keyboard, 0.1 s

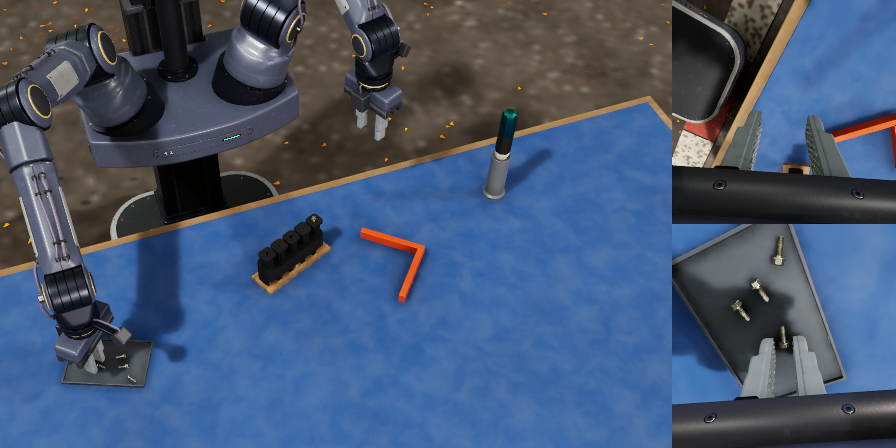R -417 1454 877, 0 100 1, -35 1 -93, 15. L 85 1296 1320, 0 100 1, 70 0 -71, 38. Base. Camera 1469, 1 77 64, 100 -1 0

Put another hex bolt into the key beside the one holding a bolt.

R> x15
